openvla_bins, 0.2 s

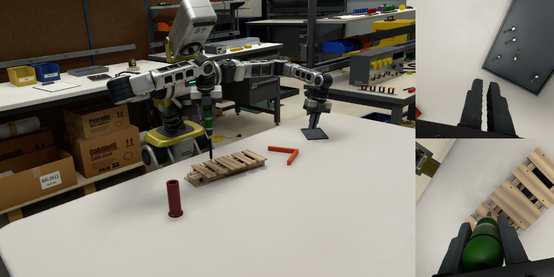R 3 -79 1441, 8 82 57, 100 -4 -8, 31. L 473 -55 1743, -14 94 31, 97 8 21, 8. Base. Camera 1398, -7 -94 -34

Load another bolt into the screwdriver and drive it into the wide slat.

128 128 128 128 128 128 49 144 127 133 111 149 117 20 128 128 128
